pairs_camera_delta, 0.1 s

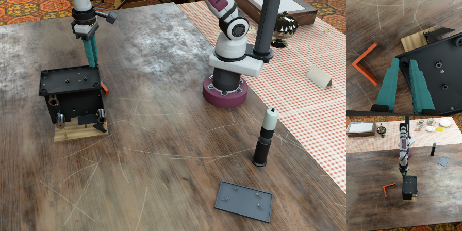R -254 -174 1069, 1 74 67, -22 65 -72, 18. Camera 795, 1 -75 -66

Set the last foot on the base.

position x=+0 y=+4 z=+2 rotation rx=-0.1 ry=-0.1 rz=+0.0 grip=-6
